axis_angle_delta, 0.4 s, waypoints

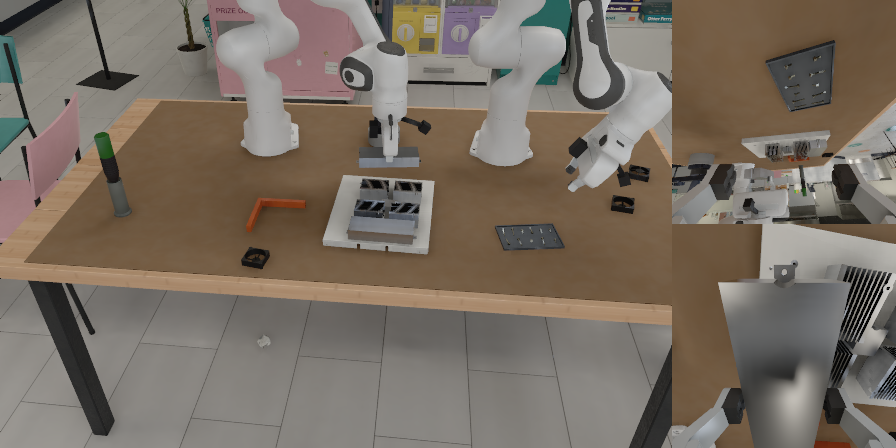R 292 31 131, 0 0 -100, 99 11 0, 59. L 435 477 157, 0 -53 -85, 99 -12 7, 76. Camera 1746 107 939, -80 -12 -59, -13 99 -3

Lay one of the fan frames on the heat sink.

right position: -0.8 0.6 -2.0; rotation: 0.11 0.03 -0.99 4.1; gripper: 4.9
left position: -5.0 9.5 -3.9; rotation: 0.99 -0.07 -0.15 15.3
